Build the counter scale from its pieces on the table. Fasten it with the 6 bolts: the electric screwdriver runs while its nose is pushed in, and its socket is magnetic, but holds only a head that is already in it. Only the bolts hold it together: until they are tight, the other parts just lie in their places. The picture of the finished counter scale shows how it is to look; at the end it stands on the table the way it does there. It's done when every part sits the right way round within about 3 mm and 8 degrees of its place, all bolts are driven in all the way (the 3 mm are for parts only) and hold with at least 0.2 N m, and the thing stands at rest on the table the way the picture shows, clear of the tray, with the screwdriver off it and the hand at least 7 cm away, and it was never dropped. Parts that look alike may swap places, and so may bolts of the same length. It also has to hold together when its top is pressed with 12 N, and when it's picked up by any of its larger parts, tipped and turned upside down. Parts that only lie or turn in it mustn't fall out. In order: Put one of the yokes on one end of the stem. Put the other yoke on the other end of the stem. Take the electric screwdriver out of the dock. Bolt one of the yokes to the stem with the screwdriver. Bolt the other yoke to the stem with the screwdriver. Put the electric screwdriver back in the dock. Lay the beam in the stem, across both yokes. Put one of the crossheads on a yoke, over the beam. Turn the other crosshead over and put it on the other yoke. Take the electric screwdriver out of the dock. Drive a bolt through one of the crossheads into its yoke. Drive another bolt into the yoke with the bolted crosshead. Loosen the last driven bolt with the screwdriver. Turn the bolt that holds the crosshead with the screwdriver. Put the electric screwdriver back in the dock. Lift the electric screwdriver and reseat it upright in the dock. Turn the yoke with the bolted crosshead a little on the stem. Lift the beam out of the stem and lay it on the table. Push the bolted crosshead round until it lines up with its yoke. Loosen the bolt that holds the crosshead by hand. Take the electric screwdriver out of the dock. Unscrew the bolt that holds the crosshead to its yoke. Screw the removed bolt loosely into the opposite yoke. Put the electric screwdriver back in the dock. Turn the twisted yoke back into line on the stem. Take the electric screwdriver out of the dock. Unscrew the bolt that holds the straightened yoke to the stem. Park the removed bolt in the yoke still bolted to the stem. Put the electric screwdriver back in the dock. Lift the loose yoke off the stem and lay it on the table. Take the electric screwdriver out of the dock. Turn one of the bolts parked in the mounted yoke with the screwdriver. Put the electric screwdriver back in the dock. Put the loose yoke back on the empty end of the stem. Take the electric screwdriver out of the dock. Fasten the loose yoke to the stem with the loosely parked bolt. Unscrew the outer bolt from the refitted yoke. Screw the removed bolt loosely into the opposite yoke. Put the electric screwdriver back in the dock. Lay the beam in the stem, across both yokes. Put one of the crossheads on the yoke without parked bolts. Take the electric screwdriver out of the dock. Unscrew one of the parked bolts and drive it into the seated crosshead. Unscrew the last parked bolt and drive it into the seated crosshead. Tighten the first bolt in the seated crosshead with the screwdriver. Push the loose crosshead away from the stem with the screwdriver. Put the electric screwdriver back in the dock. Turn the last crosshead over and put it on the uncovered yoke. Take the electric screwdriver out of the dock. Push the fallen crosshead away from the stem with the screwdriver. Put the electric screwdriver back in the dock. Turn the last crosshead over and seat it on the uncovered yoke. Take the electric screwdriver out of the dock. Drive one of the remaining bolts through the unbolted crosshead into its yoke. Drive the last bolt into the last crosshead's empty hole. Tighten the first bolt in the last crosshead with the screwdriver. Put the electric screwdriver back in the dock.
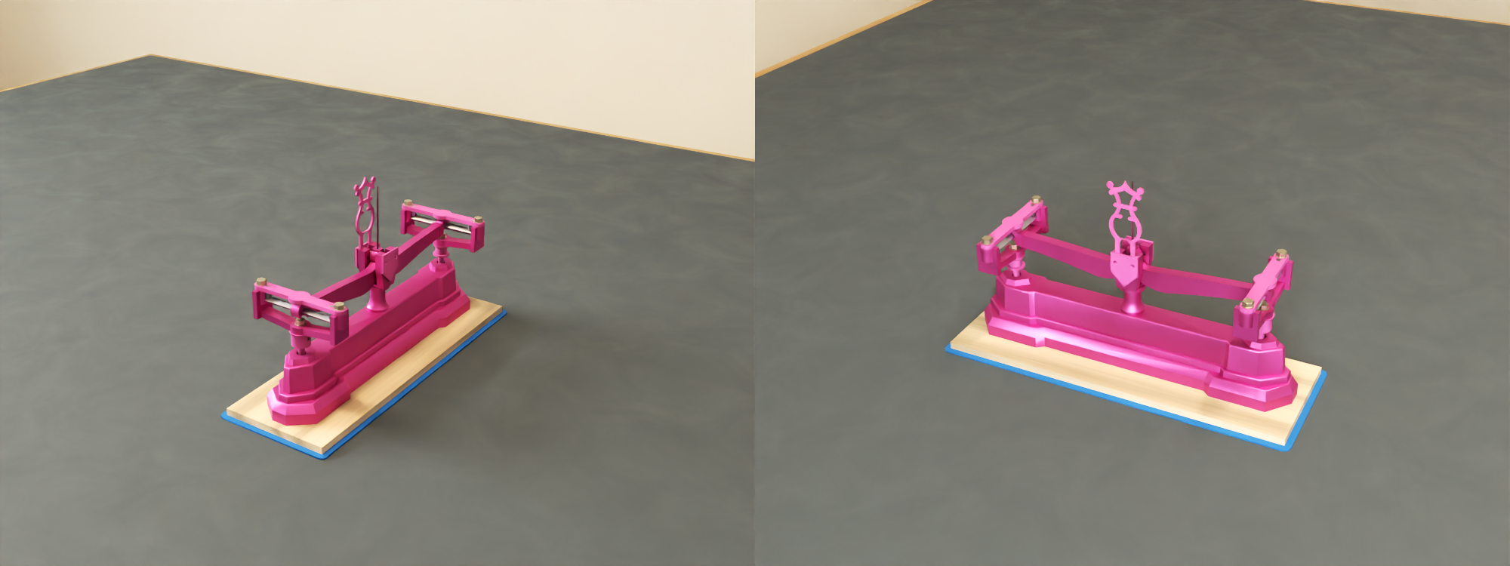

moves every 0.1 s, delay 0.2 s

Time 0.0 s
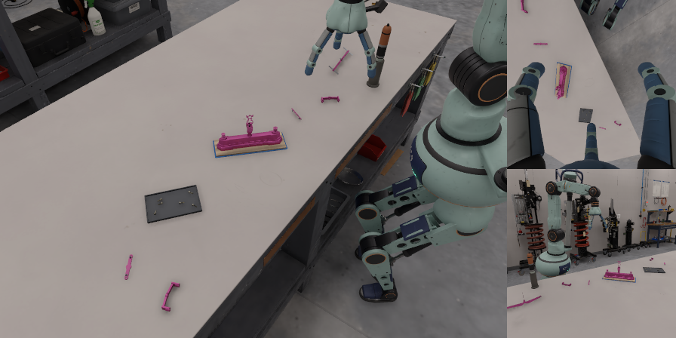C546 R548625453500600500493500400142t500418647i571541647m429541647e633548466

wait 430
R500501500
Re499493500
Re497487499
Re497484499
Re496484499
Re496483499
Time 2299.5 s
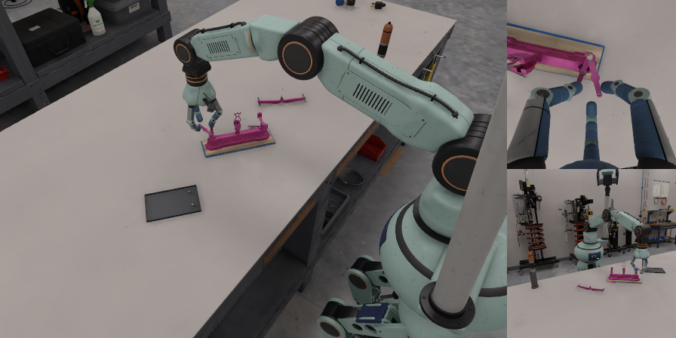C546 R458692477500600500400500502032t500476646i521512646m480512646e527604430

Rt500499501
R501500501
R501500501500501500500
hold
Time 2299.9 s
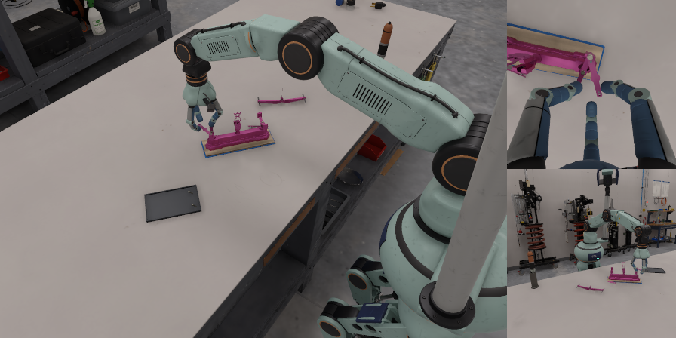C546 R458692477500600500400500502032t500476646i521512646m480512646e527604430

R501500502500501500500
hold
hold
Ri499499500
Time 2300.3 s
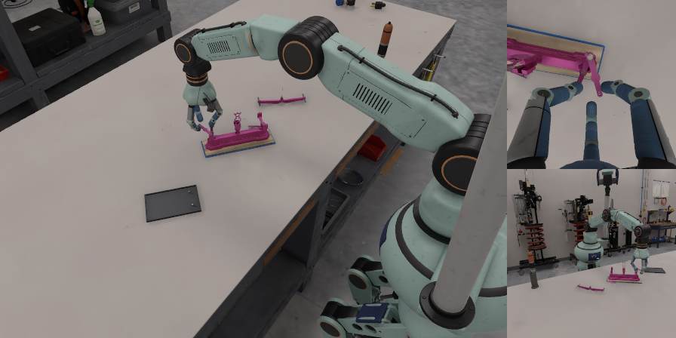C546 R458692477500600500400500503032t500477646i521512646m480512646e527604430

hold
hold
hold
Ri499499500
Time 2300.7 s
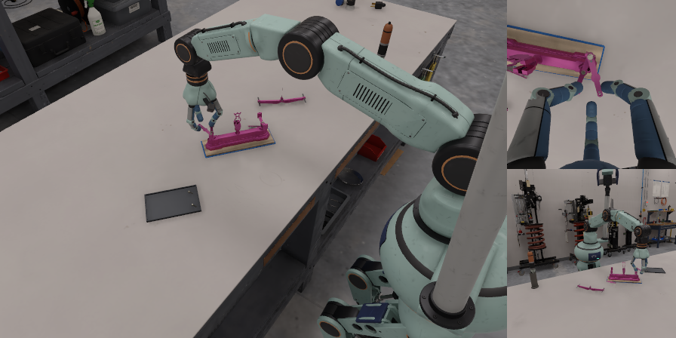C546 R458692477500600500400500504032t500477646i521512647m480512646e527604430

hold
Rt500498501
hold
hold
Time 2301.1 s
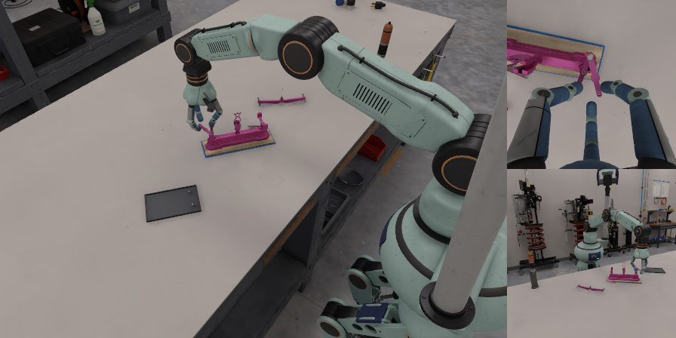C546 R458692477500600500400500504031t500477647i521512647m480512646e527604430

hold
hold
hold
hold
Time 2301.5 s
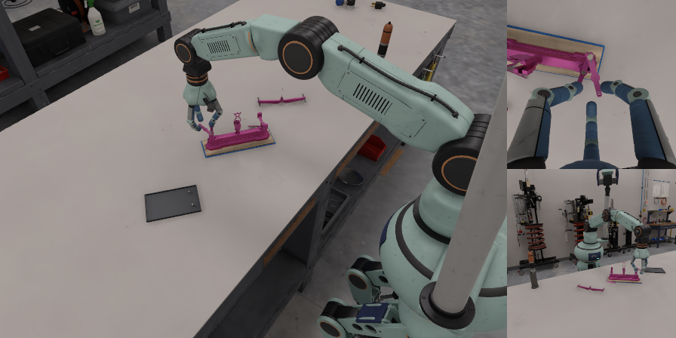C546 R458692477500600500400500504031t500476647i521512647m480512646e527604430

Rt500497500
hold
hold
hold
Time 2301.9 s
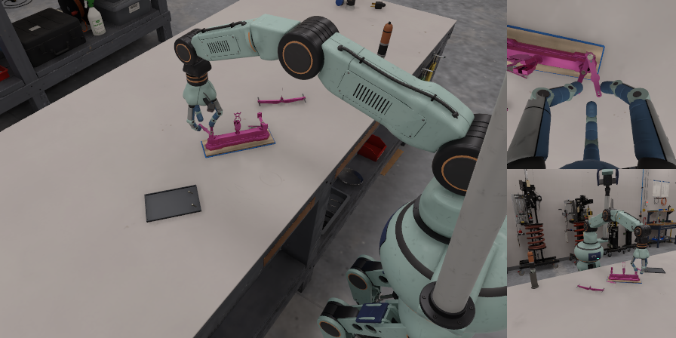C546 R458692477500600500400500504032t500475646i521512647m480512646e527604430

hold
Rt500500501
hold
R500501501500501500500
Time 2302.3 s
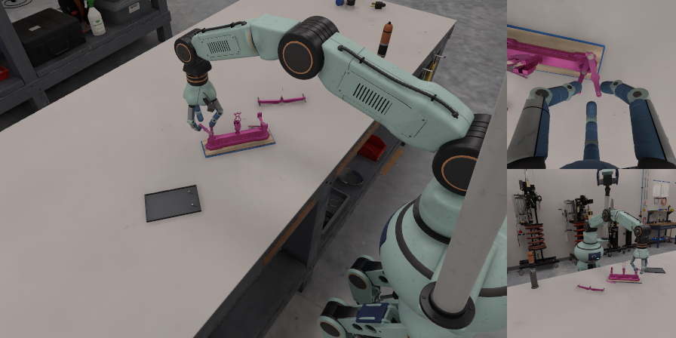C546 R458692477500600500400500504032t500475647i521512647m480512646e527604430

R501501501
R501500501500501500500
hold
Rt500500499
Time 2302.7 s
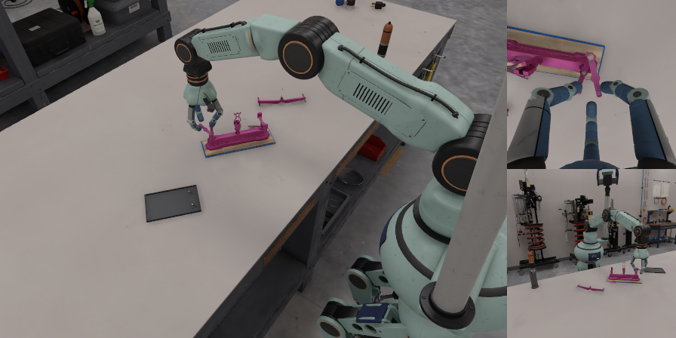C546 R459692477501600500400501505032t500476647i521512647m480512646e527604430

Ri500500499
hold
hold
Ri500500501
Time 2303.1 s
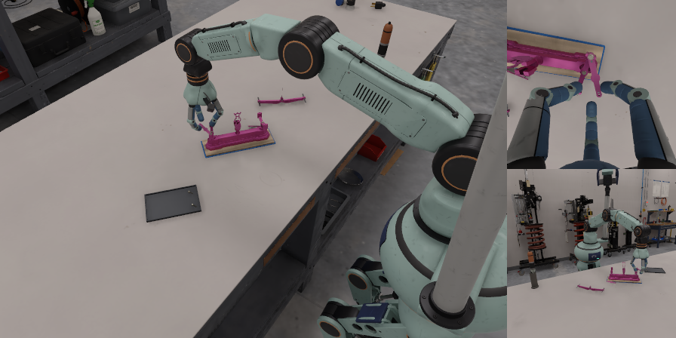C546 R459692477501600500400501506032t500476646i521512646m480512646e527604430

Rt500500501i500500501
hold
Rt500501501
hold
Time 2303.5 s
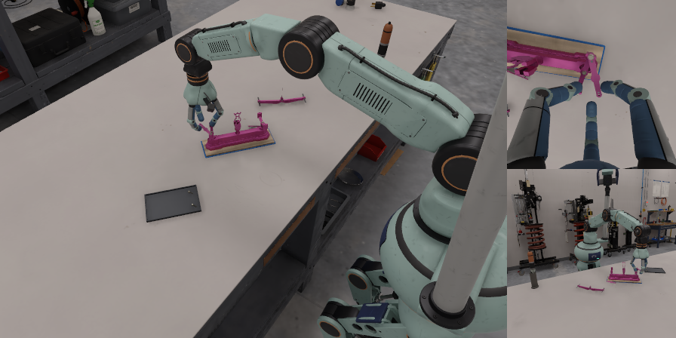C546 R459692477501600500400501506032t500476647i521512647m480512646e527604430

hold
hold
hold
Rt500500499
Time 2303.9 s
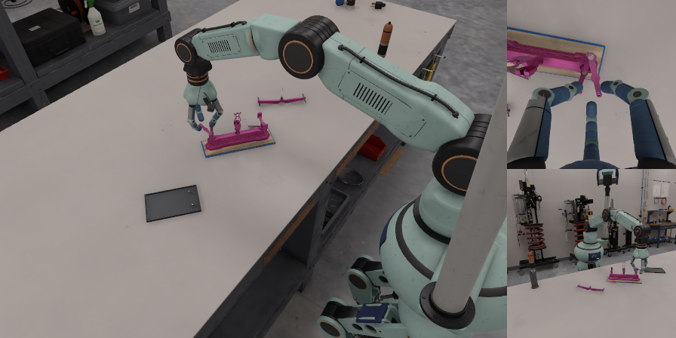C546 R459692477501600500400501506032t500476647i521512647m480512646e527604430

hold
hold
hold
hold
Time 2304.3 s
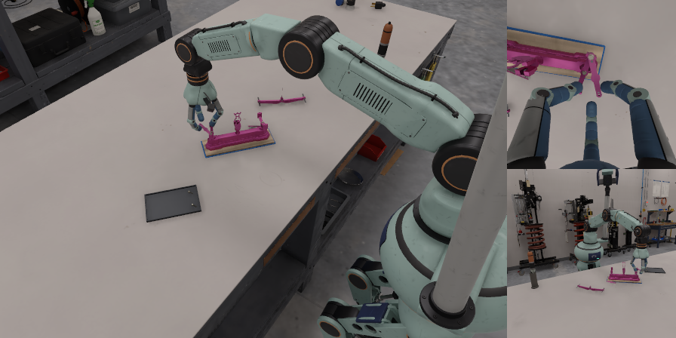C546 R459692477501600500400501506032t500476646i521512647m480512646e527604430

hold
hold
hold
hold
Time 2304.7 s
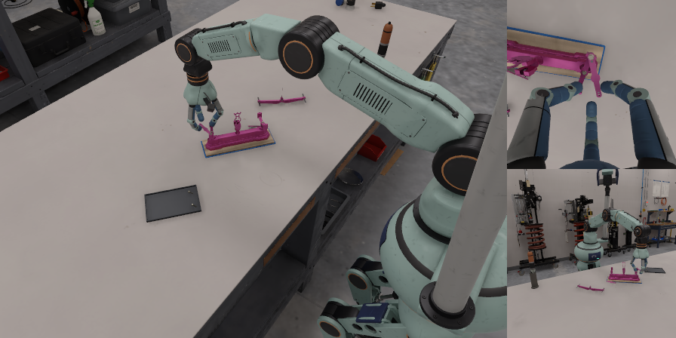C546 R459692477501600500400501506032t500476646i521512647m480512646e527604430

hold
R500500501500501501500
R501501501
R501500501500501500500
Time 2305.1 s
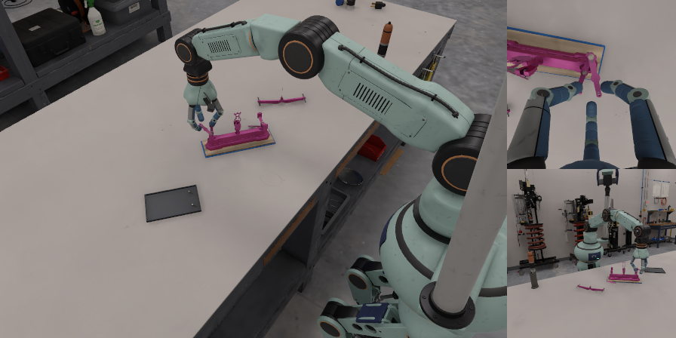C546 R459692477500600500400500506032t500476646i521512647m480512646e527603430

hold
Rt500500501
Ri499499499
hold
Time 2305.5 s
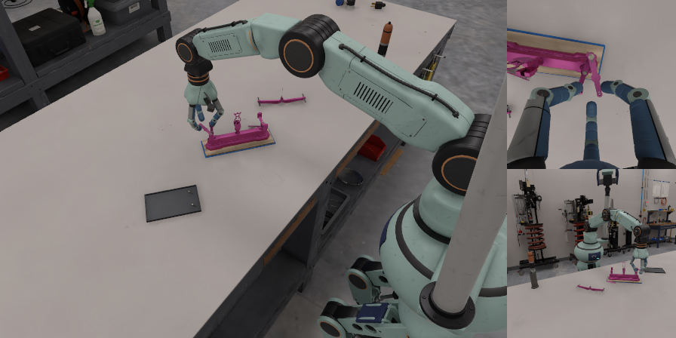C546 R459692477500600500400500507032t500476646i521512647m480512646e527603430

hold
R500501500500500500500
hold
hold
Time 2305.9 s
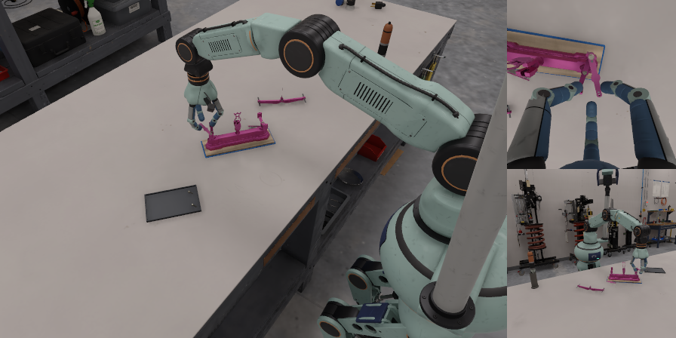C546 R459692477500600500400500508031t500476647i521512646m480512646e527603430

hold
hold
hold
Rt500499499
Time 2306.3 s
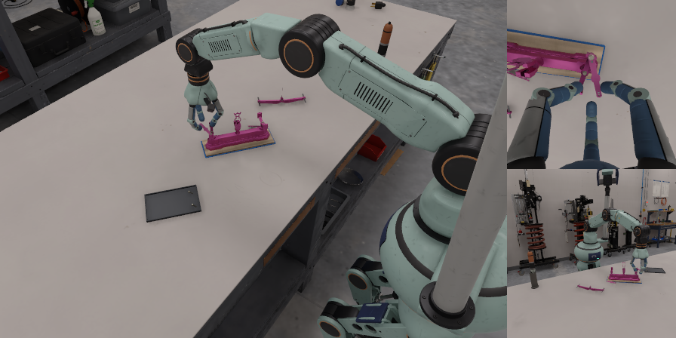C546 R459692477500600500400500508031t500476647i521512646m480512646e527603430

hold
hold
hold
hold
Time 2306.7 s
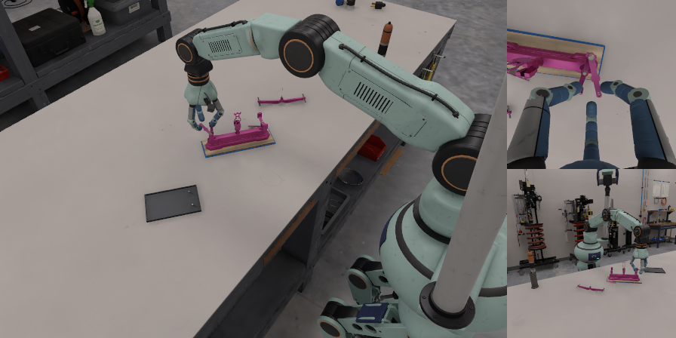C546 R459692477500600500400500508032t500475646i521512646m480512646e527603430

hold
hold
Rt500501500
Rt500501501
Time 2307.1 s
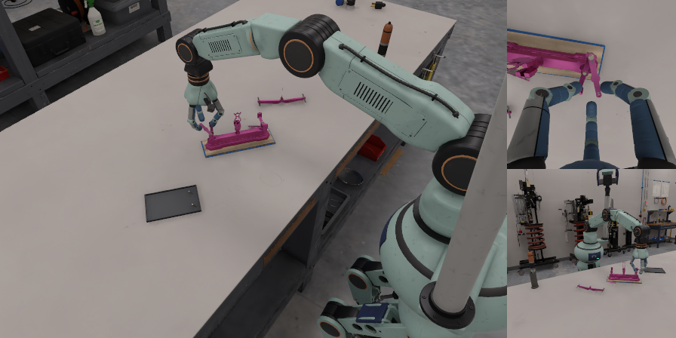C546 R459692477500600500400500507032t500475646i521512646m480512646e527603430

hold
hold
Rt500501500
R500500501500501500500
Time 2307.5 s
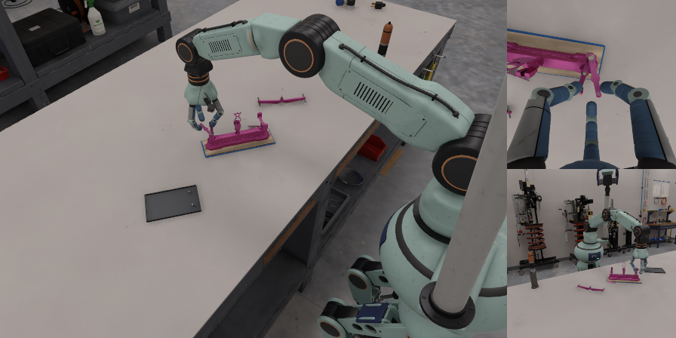C546 R459692477500600500400500507032t500476647i521512646m480512646e527603430

hold
R500501501500501500500
hold
R501501501500501500500
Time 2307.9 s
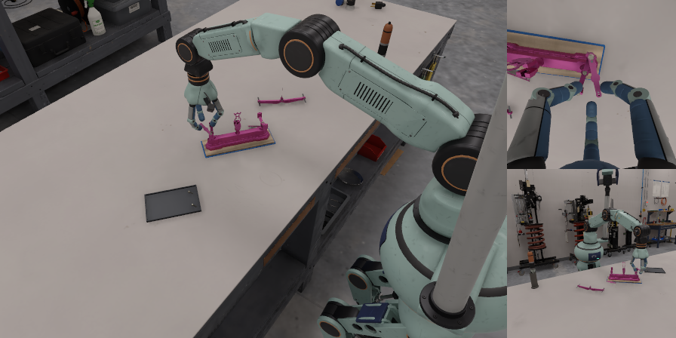C546 R459692477500600500400500509032t500476647i521512646m480512646e527603430

hold
Rt500501499
hold
hold
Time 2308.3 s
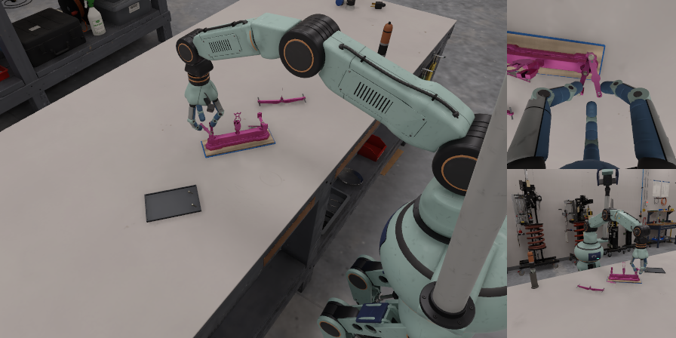C546 R459692477500600500400500510032t500476647i521512646m480512646e527603430

Ri500500501
hold
hold
hold
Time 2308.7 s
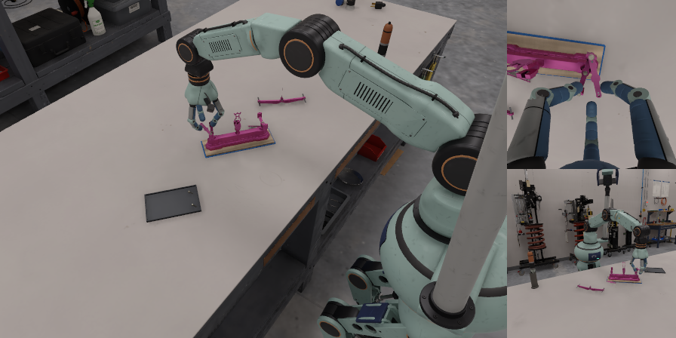C546 R459692477500600500400500510032t500476646i521512647m480512646e527603430

Ri500500499
hold
hold
Rt500500501
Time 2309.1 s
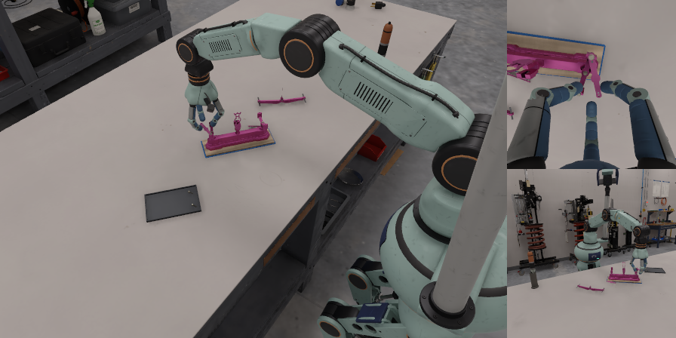C546 R459692477500600500400500510032t500476646i521512647m480512646e527603430

hold
hold
hold
Rt500500499
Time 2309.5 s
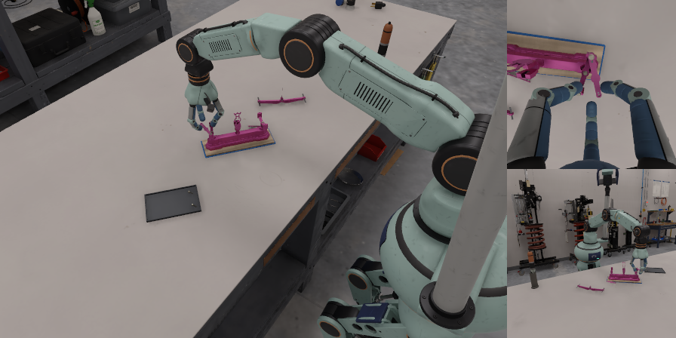C546 R459692477500600500400500510032t500476647i521512646m480512646e527603430

hold
hold
hold
hold
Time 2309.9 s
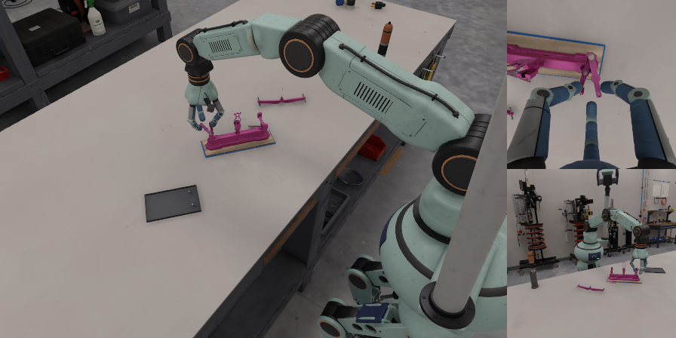C546 R459692477500600500400500510032t500475647i521512646m480512646e527603430

Rt500501500
R500500500500501500500
hold
R500500501500501500500
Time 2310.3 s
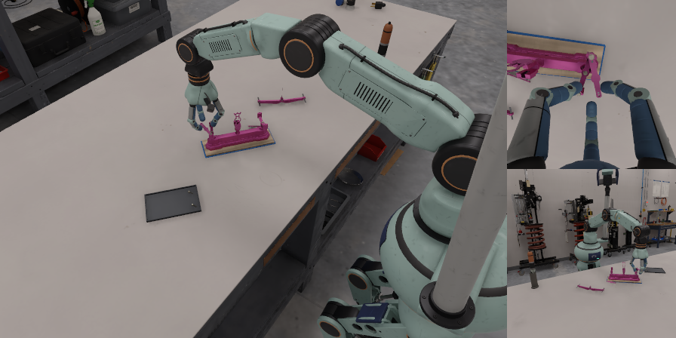C546 R459692477500600500401500511032t500476647i521512646m480512646e527603430

hold
hold
Rt500501499
hold
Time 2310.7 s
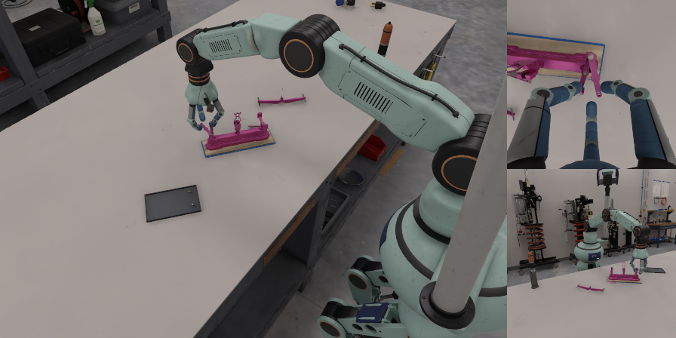C546 R459692478500600500401500512032t500476647i521512646m480512646e527603430

R500500500
Rt500502500
hold
hold
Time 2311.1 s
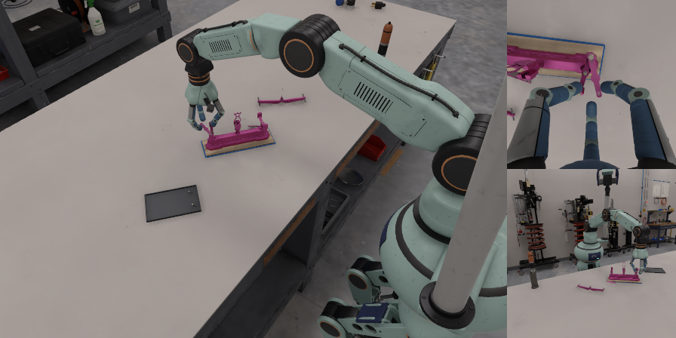C546 R459692478500600500401500512032t500476646i521512646m480512646e527603430

hold
hold
hold
Rt500501500
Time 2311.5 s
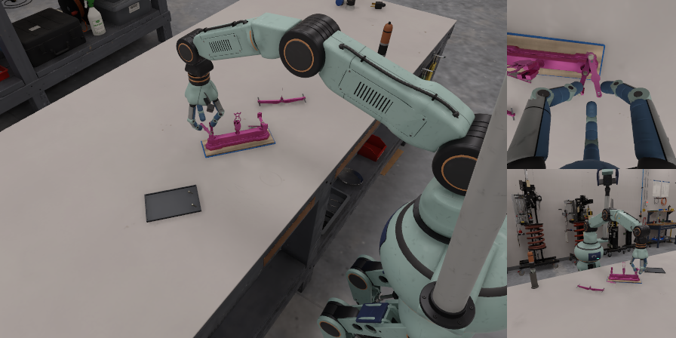C546 R459692478500600500401500512032t500476647i521512646m480512646e527603430

hold
hold
hold
hold
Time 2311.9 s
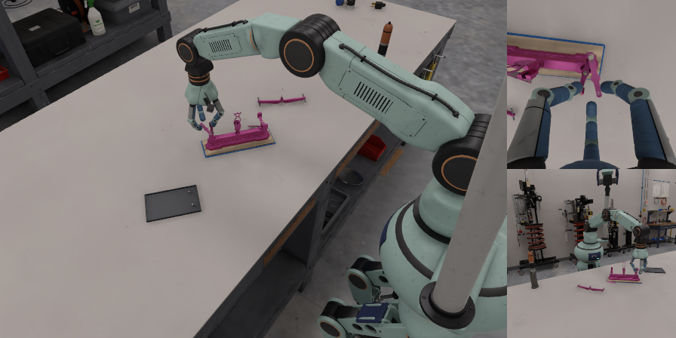C546 R459692478500600500401500512032t500476647i521512646m480512646e527603430

hold
hold
hold
hold
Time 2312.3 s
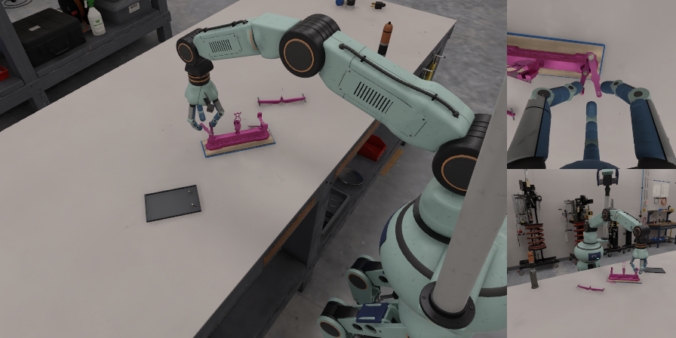C546 R459692478500600500401500512032t500476647i521512646m480512646e527603430

Rt500501499
hold
R500500500500501500500
R501500500
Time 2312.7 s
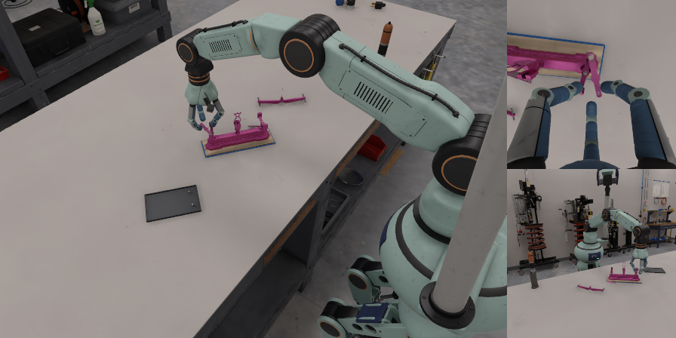C546 R459692478500600500401500512032t500476646i521512646m480512646e527603430

R501500501501502500500
hold
R500500500
Ri499500500
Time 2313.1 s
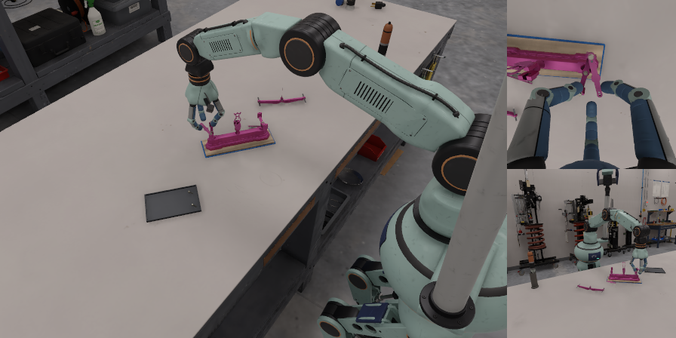C546 R460692478500600501401500514032t500476646i521512646m480512646e528602430

hold
hold
hold
Rt500500501
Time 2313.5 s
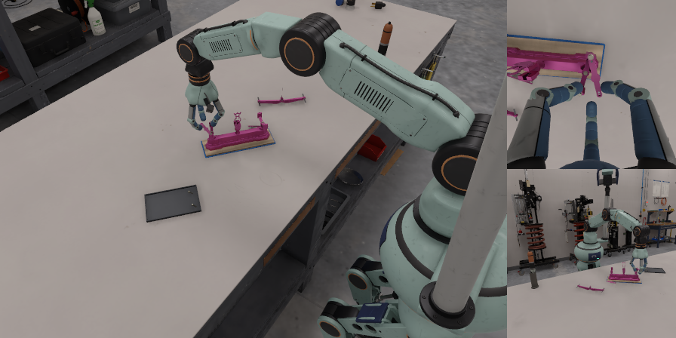C546 R460692478500600501401500514032t500476646i521512646m480512646e528602430

hold
hold
hold
hold
